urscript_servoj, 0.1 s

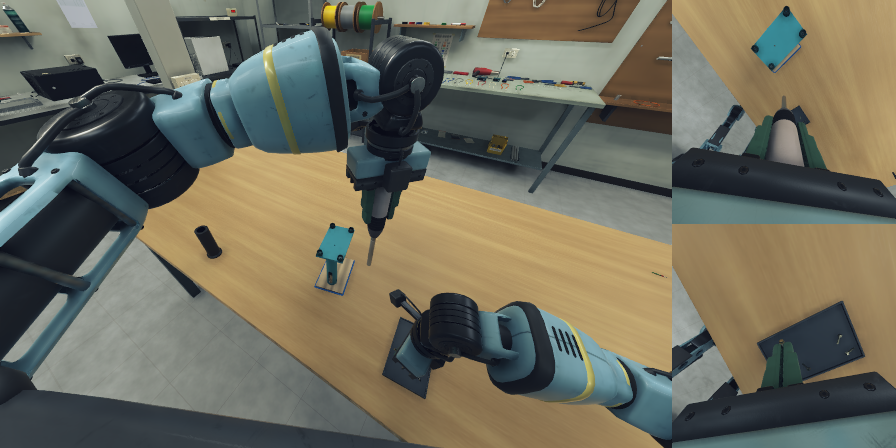R joints 67 41 -73 127 -128 87 24, 351 -118 50, 7 17 -98, 81 -58 -4, 2. L joints 124 5 -83 79 -80 100 -83, 485 -33 338, 0 0 -100, 37 -93 0, 32. Torso joints 443. Base. Camera 175 9 600, 72 8 -69, 11 -99 0
servoj([1.1663, 0.7174, -1.2720, 2.2118, -2.2253, 1.5156, 0.4142]) # right
rq_move(251) # right
servoj([2.1634, 0.0897, -1.4560, 1.3766, -1.3949, 1.7391, -1.4478]) # left
rq_move(181) # left
set_torso([0.443])
set_base([0.000, 0.000, 0.0000])

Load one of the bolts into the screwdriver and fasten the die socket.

servoj([1.1355, 0.7946, -1.1983, 2.2247, -2.1933, 1.2967, 0.2768]) # right
rq_move(255) # right
servoj([2.1642, 0.0890, -1.4554, 1.3756, -1.3941, 1.7405, -1.4477]) # left
rq_move(204) # left
